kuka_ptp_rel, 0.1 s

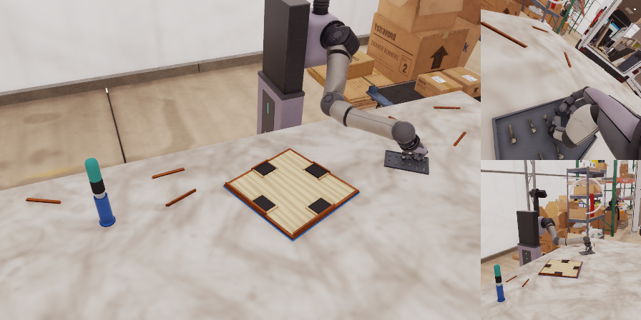R joints 133 141 83 73 -89 -90 -53, 117 -596 5, 5 24 -97, 99 -14 1, 5, tips 14 27 91, 15 52 91, 5 37 62, -9 34 55. Torso joints 665. Base. Camera -863 -1484 914, 28 74 -61, 93 -36 0

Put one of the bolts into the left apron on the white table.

PTP_REL {A1 0.02, A2 0.01, A3 -0.08, A4 -0.07, A5 0.01, A6 0.07, A7 -0.08}
GRIP(4.8)
